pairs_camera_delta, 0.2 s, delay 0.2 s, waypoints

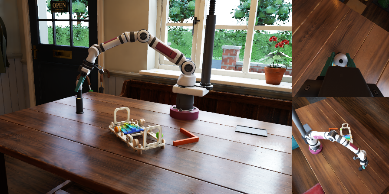R -393 -47 1470, -45 87 22, 0 -25 97, 35. Camera 471, 3 -97 -24

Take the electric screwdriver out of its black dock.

position x=+0 y=-37 z=-8 rotation rx=-0.4 ry=+0.0 rz=-0.1 grip=-10
